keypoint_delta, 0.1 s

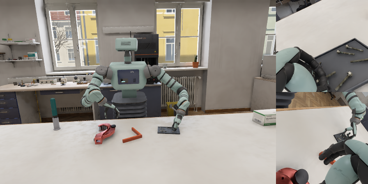R -194 408 1054, 0 100 0, 97 0 25, 56, tips 13 5 104, 18 73 105, 3 74 105. L 225 511 1046, -42 91 4, 9 0 100, 0, tips 15 -33 90, 16 -45 91, 5 -38 53. Base. Camera 515, -1 22 98, 100 3 0

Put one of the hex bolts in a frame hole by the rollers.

R500500500504500501495500499t500501500i500500500 L501492499t500498499i500502499m500500500 B500500500
